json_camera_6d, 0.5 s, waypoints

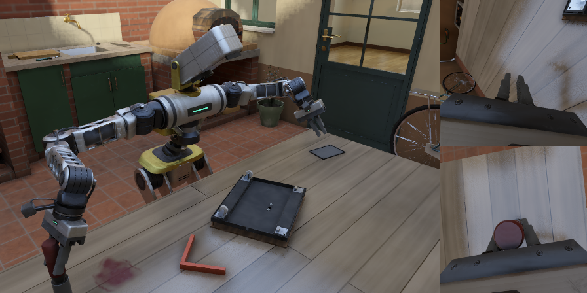R -386 275 812, -29 95 8, -76 -28 58, 35. L 403 -57 1392, 50 86 12, -77 37 52, 15. Base. Camera 748, 1 -90 -43
{"right": {"position": [-0.386, 0.275, 0.812], "rotation": [-0.577, -0.105, -0.810, -0.765, -0.279, 0.581], "gripper": 0.035}, "left": {"position": [0.403, -0.057, 1.392], "rotation": [-0.400, 0.355, -0.845, -0.768, 0.373, 0.521], "gripper": 0.015}, "base": [0.000, 0.000, 0.000]}

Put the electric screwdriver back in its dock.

{"right": {"position": [-0.387, 0.279, 0.815], "rotation": [-0.577, -0.107, -0.810, -0.764, -0.279, 0.581], "gripper": 0.025}, "left": {"position": [0.403, -0.057, 1.392], "rotation": [-0.400, 0.355, -0.845, -0.768, 0.373, 0.521], "gripper": 0.015}, "base": [0.000, 0.000, 0.000]}
